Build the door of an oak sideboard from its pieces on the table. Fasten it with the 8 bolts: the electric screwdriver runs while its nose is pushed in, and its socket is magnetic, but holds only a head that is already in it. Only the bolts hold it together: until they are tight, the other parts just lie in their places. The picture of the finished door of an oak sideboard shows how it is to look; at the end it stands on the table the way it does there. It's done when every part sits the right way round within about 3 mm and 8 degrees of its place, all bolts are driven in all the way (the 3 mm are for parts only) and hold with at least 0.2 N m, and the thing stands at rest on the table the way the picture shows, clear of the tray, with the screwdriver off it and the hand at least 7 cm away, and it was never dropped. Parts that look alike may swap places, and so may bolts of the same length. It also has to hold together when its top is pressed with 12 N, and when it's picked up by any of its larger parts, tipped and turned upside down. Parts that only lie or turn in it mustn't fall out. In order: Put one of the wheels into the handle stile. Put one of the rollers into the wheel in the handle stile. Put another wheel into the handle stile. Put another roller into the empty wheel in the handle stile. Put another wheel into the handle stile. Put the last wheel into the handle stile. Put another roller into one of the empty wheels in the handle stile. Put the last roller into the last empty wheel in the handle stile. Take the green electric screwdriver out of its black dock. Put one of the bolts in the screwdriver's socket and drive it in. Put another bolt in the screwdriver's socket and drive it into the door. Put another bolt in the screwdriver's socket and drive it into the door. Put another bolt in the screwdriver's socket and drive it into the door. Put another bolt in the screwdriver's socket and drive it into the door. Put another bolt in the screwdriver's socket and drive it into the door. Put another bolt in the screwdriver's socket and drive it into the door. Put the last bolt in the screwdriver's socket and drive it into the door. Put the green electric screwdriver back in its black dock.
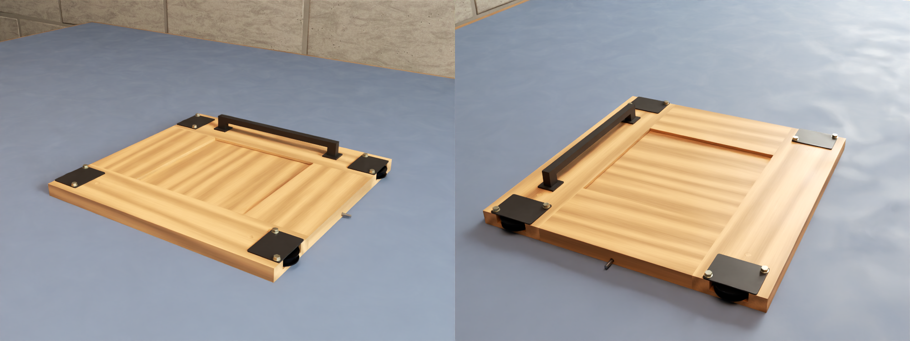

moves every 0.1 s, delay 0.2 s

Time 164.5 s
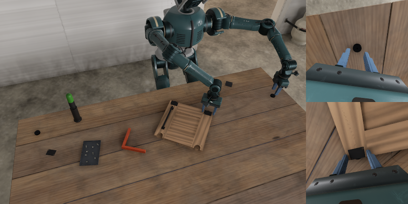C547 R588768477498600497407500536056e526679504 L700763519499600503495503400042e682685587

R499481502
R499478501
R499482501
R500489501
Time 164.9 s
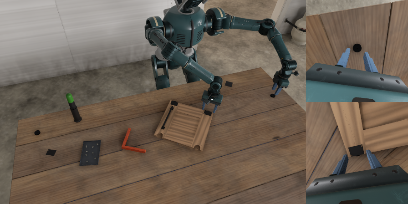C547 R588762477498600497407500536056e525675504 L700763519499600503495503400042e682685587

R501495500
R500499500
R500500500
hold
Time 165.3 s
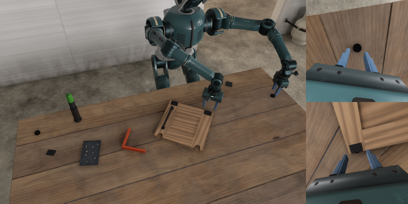C547 R588757478498600497407499536056e524672504 L700763519499600503495503400042e682685587

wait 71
L500503500
L500507500
L500512499
L500515499
L500514500
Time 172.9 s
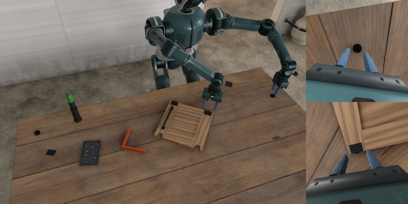C547 R588757478498600497407499536056e524672504 L700765519499600503495503400042e682685587

L500512501
L500507501
L501504500
hold
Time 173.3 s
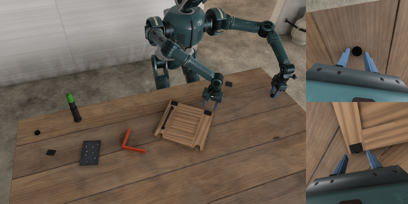C547 R588757478498600497407499536056e524672504 L700771519499600503495503400042e682688586

L500500500
L500499500500500500486
hold
L500500500
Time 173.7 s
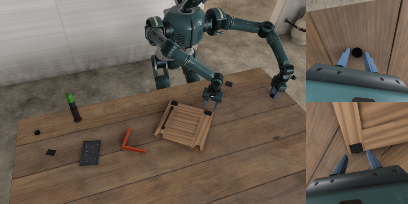C547 R588757478498600497407499536056e524672504 L700772519499600503495503400042e681689585

hold
L500500500500500500496
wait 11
R498496500 L500498500
R495491500 L501496501
R489483500 L503491502500499500500
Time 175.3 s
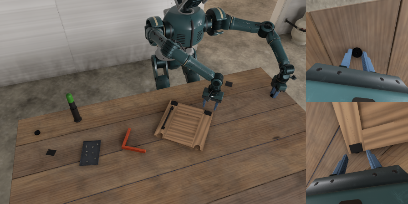C547 R588757478498600497407499536056e524672504 L700772519499600503495503400030e681688585

R482476500 L505485504500497500500
R475472502 L511480507500496500500
R469469503 L518477510500494500500
R464469504 L520480512500494500500
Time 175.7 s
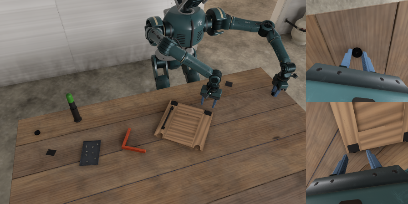C547 R583750478498600497407499536056e518667504 L701768519499600503497503400030e682687587

R462470505501500500500 L519485513500494500500
R461471506 L515491511501495500500
R461472506 L510494507501496500500
R461474505 L505497503
